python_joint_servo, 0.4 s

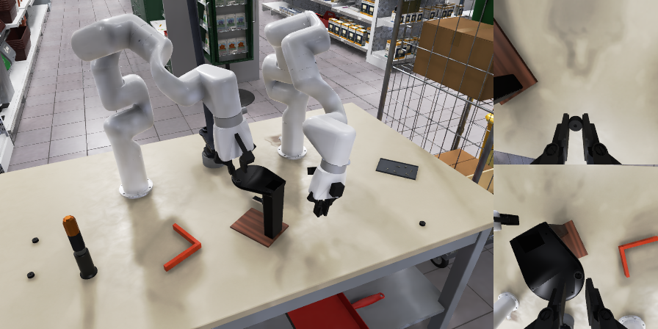R joints 29 -4 6 118 7 63 26, 434 -45 258, 0 12 -99, 10 -99 -12, 27. L joints 62 18 -50 128 35 43 -13, 510 202 80, 0 -16 -99, 0 99 -16, 18. Camera 1282 -328 856, -78 29 -55, 36 93 -3
right.servo_j([0.503, -0.070, 0.103, 2.052, 0.114, 1.093, 0.461])
right.gripper.move(0.027)
left.servo_j([1.084, 0.322, -0.875, 2.243, 0.616, 0.744, -0.230])
left.gripper.move(0.018)

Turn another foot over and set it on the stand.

right.servo_j([0.501, -0.209, -0.032, 2.207, 0.541, 0.965, -0.202])
left.servo_j([0.913, 0.085, -0.851, 2.247, 0.885, 1.009, -0.489])
left.gripper.move(0.012)
